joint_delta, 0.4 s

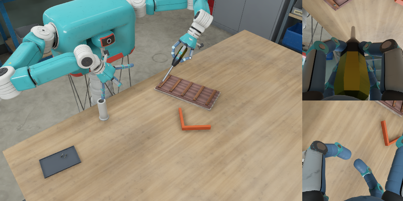R joints 73 66 -51 123 -79 65 -101, 407 -120 204, 10 57 -82, 99 -13 3, 11, tips 0 -12 111, 94 0 110, 0 12 111, -94 0 110. L joints 75 74 -60 104 -53 72 73, 440 209 203, -11 -60 -79, 85 37 -39, 26, tips 0 21 120, 21 0 121, 0 -19 120, -19 0 120. Torso joints 353. Base. Camera 1157 -585 903, -55 48 -68, 66 75 0

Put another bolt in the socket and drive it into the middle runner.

R498601502459575596347499t500500500i503500497m500500500r498500498 L558495484486426587463485t500475484i463505471m500533475r536505471 T499 B500500500
